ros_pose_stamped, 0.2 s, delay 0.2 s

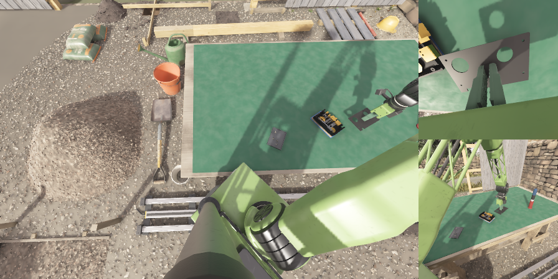R 837 -72 52, 3 -1 -100, 96 -28 3, 7. Base. Camera -21 235 713, 25 26 -93, 72 -69 0
pose: {position: {x: 0.8369, y: -0.0719, z: 0.0522}, orientation: {x: 0.801, y: 0.598, z: 0.010, w: 0.012}}
gripper: {position: 0.0071}
base: {forward: 0.0000, left: 0.0000, turn_left: 0.000}

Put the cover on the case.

pose: {position: {x: 0.7949, y: -0.0327, z: 0.0631}, orientation: {x: 0.607, y: 0.794, z: 0.008, w: 0.011}}
gripper: {position: 0.0000}
